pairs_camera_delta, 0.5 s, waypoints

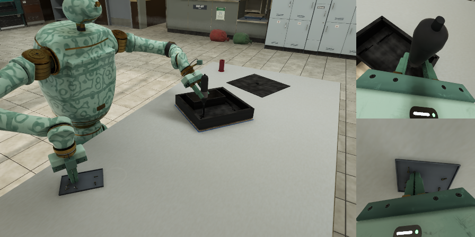R -375 218 889, 0 87 50, 82 -29 49, 2. L 127 -119 1212, 58 81 -8, -65 40 -65, 35. Base. Camera 1407, 0 -87 -50

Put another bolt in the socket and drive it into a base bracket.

R: position x=+0 y=+1 z=+1 rotation rx=+0.0 ry=-0.1 rz=+0.0 grip=-2 | L: position x=+0 y=+0 z=+2 rotation rx=-0.5 ry=+0.0 rz=+0.1 grip=-9
